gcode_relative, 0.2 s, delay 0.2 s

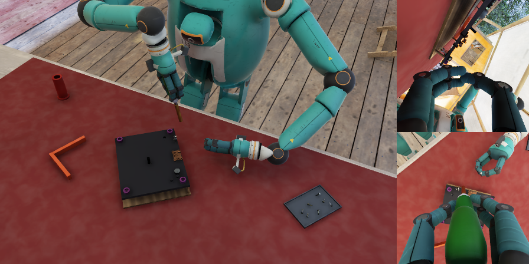R 435 57 256, -6 17 -98, 52 84 12, 19, tips 0 -18 145, 12 20 146, -12 15 146. L 434 168 89, 26 -97 -1, 57 15 81, 0, tips 0 4 129, 12 -3 130, -12 -4 130. Base. Camera 1147 494 918, -64 -31 -70, -44 90 1

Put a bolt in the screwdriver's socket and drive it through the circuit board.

T1 G91 G1 X2.8 Y25.6 Z-10.1 A0.3 B0.1 C-1.5 S4.1
